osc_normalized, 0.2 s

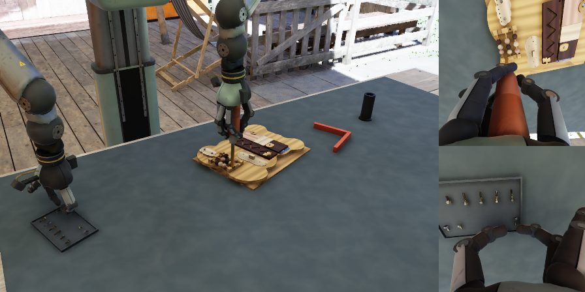R 454 -385 17, -9 -3 -100, -94 -32 9, 13, tips 0 -16 129, 23 103 129, 0 15 131, -23 102 129. L 540 82 148, 1 6 -100, 0 100 6, 27, tips 0 15 144, 23 0 146, 0 -29 147, -23 -1 146. Base. Camera 1332 -454 644, -74 45 -50, 52 85 0

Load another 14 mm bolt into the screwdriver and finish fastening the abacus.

[0.000, 0.000, 0.000, 0.000, 0.000, 0.000, 0.79, 0.000, 0.000, 0.000, 0.000, 0.000, 0.000, 0.000, 0.000, 0.000, 0.000, 0.000, 0.000, -0.001, -0.002, -0.002, 0.000, 0.000, 0.000, 0.81, 0.000, 0.000, 0.000, 0.000, 0.000, 0.000, 0.000, 0.000, 0.000, 0.000, 0.000, 0.000, 0.000, 0.000, 0.000]
